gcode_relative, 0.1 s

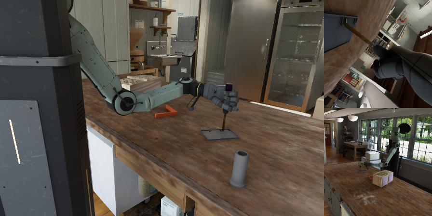R 213 -644 158, -95 -29 -4, 30 -95 -5, 0, tips 44 76 123, 27 50 77, 7 49 77, -13 45 71. Base. Camera -622 -312 425, 95 -3 -32, -3 -100 2

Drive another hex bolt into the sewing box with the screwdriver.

G91 G1 X-0.3 Y-0.9 Z0.0 A0.0 B0.0 C1.0 S0.0
